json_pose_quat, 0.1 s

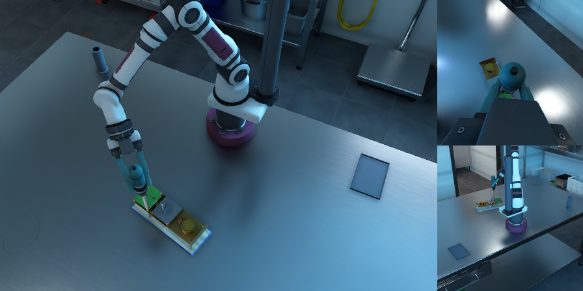R 425 -70 207, 41 49 -77, 76 -64 0, 36. Camera 804 348 1128, -52 -25 -82, -44 90 0
{"arm": {"position": [0.425, -0.070, 0.207], "rotation": [0.146, -0.852, -0.396, -0.310], "gripper": 0.036}}

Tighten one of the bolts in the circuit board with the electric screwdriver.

{"arm": {"position": [0.426, -0.069, 0.204], "rotation": [0.144, -0.853, -0.396, -0.309], "gripper": 0.000}}
